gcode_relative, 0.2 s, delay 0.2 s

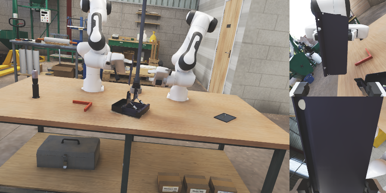R 475 -35 308, 6 100 -1, -81 4 -59, 73. L 488 84 263, 4 -100 3, -79 -5 -61, 80. Camera 1781 46 527, -95 2 -30, -1 99 10

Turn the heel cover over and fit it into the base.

T1 G91 G1 X-0.9 Y5.4 Z-5.2 A0.0 B0.0 C0.0 S65.1
